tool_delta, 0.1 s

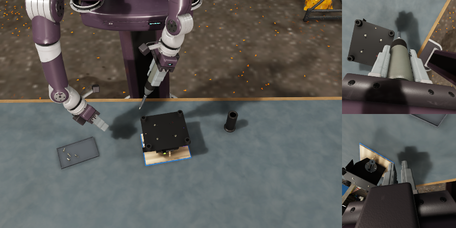R -264 999 681, 50 87 -4, -66 41 63, 14. L -62 801 743, -37 92 -10, -31 -2 95, 35. Base. Camera 1101, 0 81 59, 100 1 0

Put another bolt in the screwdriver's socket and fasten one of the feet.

R517503497491505471500 L492478486501478500490 B500500500
